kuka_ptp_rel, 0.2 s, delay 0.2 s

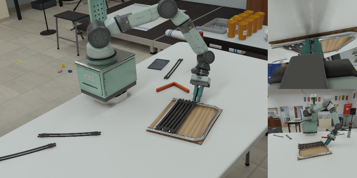R joints -52 70 -16 82 -20 50 -43, 438 200 32, 14 -58 -80, 97 23 0, 11. Camera 1361 -1194 1006, -62 63 -47, 74 67 -8

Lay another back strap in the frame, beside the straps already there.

PTP_REL {A1 0.24, A2 -1.12, A3 0.06, A4 0.93, A5 0.01, A6 0.09, A7 -0.32}
